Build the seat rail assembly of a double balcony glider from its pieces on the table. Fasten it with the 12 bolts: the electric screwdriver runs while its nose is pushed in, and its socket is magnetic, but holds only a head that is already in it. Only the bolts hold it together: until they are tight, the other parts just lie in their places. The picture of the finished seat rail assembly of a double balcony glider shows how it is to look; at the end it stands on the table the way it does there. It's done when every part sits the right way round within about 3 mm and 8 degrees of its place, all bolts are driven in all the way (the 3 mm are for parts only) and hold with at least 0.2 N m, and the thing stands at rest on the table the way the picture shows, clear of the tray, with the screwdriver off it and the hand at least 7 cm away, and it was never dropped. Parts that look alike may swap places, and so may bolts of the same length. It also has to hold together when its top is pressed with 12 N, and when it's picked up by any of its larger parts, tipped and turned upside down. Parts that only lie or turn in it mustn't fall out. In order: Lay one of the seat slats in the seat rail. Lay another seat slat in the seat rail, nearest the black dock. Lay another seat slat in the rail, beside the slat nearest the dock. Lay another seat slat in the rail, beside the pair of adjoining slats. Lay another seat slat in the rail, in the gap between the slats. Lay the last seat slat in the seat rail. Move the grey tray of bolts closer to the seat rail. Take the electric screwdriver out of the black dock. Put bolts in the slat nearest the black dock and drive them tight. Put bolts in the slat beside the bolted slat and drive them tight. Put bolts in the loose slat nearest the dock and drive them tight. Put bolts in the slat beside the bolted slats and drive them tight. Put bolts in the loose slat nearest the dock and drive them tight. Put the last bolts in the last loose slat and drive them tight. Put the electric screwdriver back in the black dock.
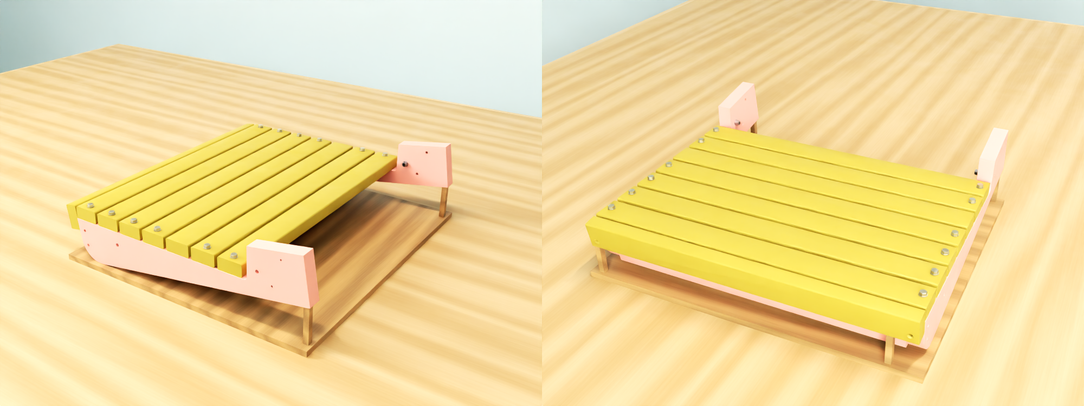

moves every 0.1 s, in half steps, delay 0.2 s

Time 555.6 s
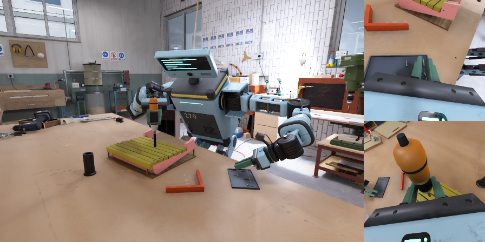C513 R466550461502556417400500498035e428555563 L553594447420550534539500592013e637544490

R424494560500536500500
R424492563500536500500
R426494564502536501500
R426496567500536500500
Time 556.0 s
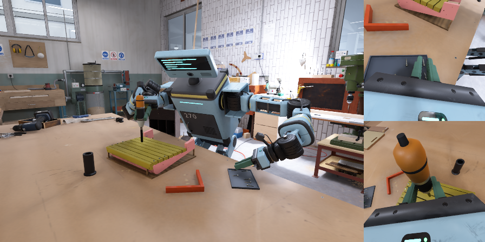C513 R449549474480556420403500525035e420557571 L553594447420550534539500592013e637544490

R428498568500536500500e465494539
R429502566500534500500e458472546
R436506557500530500500e459460547
R445508546500526500500e470470540
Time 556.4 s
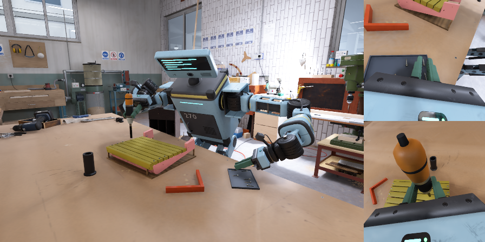C513 R433549488460556428413500549035e412554580 L553594447420550534539500592013e637544490

R462512529502518501500
R478516516502510501500e489492517
R490516507e492488514
R496510502500502500500
